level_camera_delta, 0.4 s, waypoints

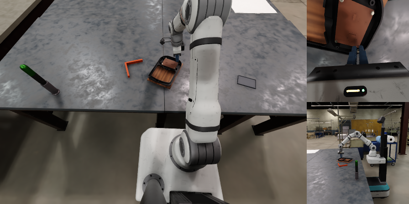R 165 605 666, 19 98 -1, 6 0 100, 6. Base. Camera 658, 0 88 48, 100 0 0

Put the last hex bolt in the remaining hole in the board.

R500508500500500500494 B500500500
